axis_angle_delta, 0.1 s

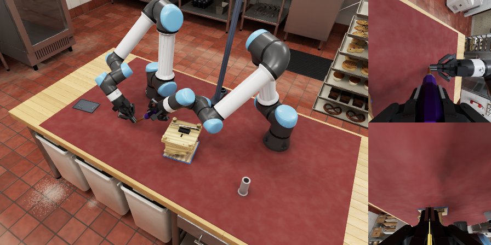R 422 -320 98, -1 65 -76, -100 0 1, 2. L 420 -176 210, 1 -72 -70, 0 -70 72, 30. Camera 1221 484 1143, -62 -36 -70, -52 86 2

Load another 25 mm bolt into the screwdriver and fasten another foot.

right position: -0.1 0.1 0.1; rotation: 0.90 -0.38 -0.20 0.3; gripper: 0.0
left position: 0.0 -0.1 0.0; rotation: -0.17 0.65 -0.74 0.2; gripper: 2.0
